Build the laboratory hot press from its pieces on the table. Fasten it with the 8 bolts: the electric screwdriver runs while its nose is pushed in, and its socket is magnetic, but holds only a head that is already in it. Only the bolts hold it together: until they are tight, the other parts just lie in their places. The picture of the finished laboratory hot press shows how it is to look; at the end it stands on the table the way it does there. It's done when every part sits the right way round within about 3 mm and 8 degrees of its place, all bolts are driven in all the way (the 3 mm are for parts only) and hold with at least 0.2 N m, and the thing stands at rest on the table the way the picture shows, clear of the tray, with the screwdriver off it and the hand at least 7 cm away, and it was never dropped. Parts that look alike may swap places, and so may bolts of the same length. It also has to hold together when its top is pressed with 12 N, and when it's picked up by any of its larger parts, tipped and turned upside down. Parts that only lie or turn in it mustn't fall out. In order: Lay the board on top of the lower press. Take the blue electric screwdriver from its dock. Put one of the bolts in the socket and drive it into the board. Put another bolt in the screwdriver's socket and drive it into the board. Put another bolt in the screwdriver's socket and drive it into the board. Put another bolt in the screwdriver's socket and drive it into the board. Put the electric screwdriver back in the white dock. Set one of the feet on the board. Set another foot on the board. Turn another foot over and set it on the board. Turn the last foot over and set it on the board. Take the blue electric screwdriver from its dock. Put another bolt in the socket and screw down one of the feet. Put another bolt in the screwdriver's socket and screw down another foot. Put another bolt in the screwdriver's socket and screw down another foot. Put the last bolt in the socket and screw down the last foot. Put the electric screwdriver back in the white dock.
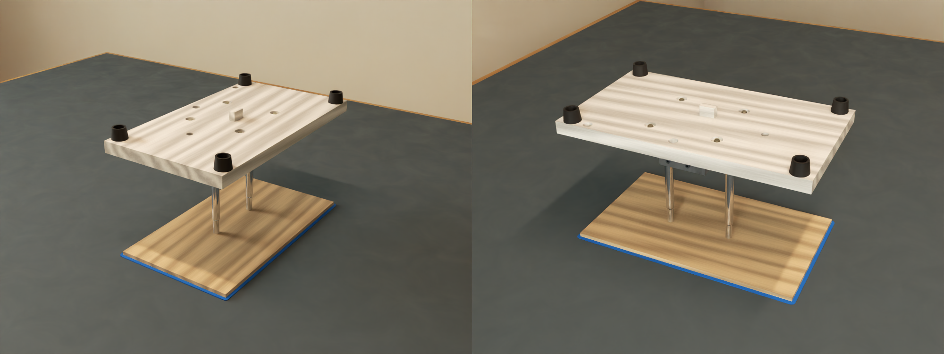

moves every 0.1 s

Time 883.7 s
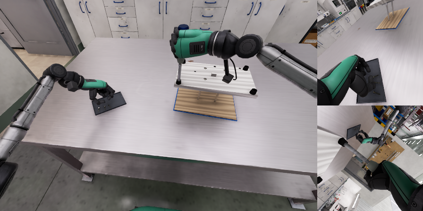C549 R513551366470510595406516469000t535564603i520538567m505537567r491533562l477532559e603556268 L437615359514598489427502432003t518467606i518439608m507457574r491460566l479461559e401581268 E507539

R500506500501500500500
hold
hold
Rl500510488
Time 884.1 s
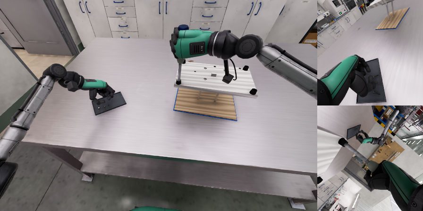C549 R512551366470510595406517469000t535564603i520538567m505537567r491533562l477532559e603556268 L437615359514598489427502432003t518467606i518439608m507457574r491460566l479461559e401581268 E507539

hold
R500506500
hold
hold
